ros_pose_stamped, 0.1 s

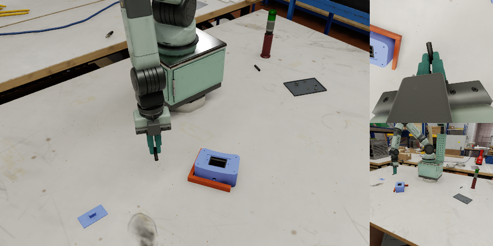R 272 -315 125, 8 -3 -100, -45 -89 0, 9. Camera 875 -688 816, -59 48 -65, 63 78 0
pose: {position: {x: 0.2719, y: -0.3152, z: 0.1246}, orientation: {x: 0.971, y: -0.234, z: 0.041, w: 0.007}}
gripper: {position: 0.0090}

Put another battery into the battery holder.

pose: {position: {x: 0.2883, y: -0.2986, z: 0.1242}, orientation: {x: 0.988, y: -0.153, z: 0.037, w: 0.004}}
gripper: {position: 0.0000}
